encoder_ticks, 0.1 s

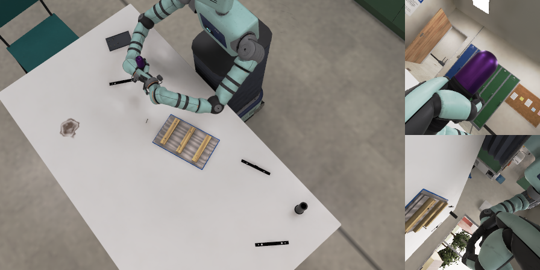R joints 50 37 -41 82 -63 65 -6, 536 -9 161, 54 83 -13, -84 54 0, 0, tips 15 34 90, 16 43 91, 5 36 58. L joints 65 22 -24 82 140 -70 49, 484 -71 390, -73 -69 1, -68 72 -10, 0, tips 31 -52 87, 16 -28 62, 5 -27 62. Torso joints 220. Base. Camera 833 875 1909, -19 -29 -94, -76 65 -5
2615,2472,1581,2976,1332,2788,1975,0,15,34,90,16,43,91,5,36,58,2782,2294,1779,2984,3639,1255,2604,0,31,-52,87,16,-28,62,5,-27,62,220,0,0,2048

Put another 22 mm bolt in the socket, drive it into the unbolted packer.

2615,2472,1581,2977,1332,2787,1976,0,15,35,90,16,42,91,5,36,58,2745,2296,1787,3023,3588,1306,2586,0,28,-63,80,17,-38,42,5,-37,46,220,0,0,2048
